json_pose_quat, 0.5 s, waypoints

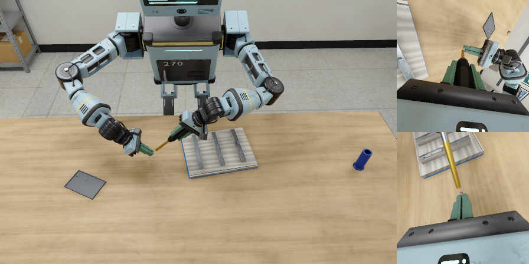R 526 -156 831, 1 68 -73, 100 0 0, 2. L 527 -33 939, -2 -70 -71, 0 -71 70, 29. Base. Camera 1385 19 1871, -68 3 -73, 4 100 0
{"right": {"position": [0.526, -0.156, 0.831], "rotation": [0.258, -0.659, -0.657, -0.262], "gripper": 0.002}, "left": {"position": [0.527, -0.033, 0.939], "rotation": [0.379, 0.925, -0.006, -0.010], "gripper": 0.029}, "base": [0.000, 0.000, 0.000]}

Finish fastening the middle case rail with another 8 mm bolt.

{"right": {"position": [0.523, -0.150, 0.836], "rotation": [0.261, -0.660, -0.655, -0.259], "gripper": 0.000}, "left": {"gripper": 0.000}}
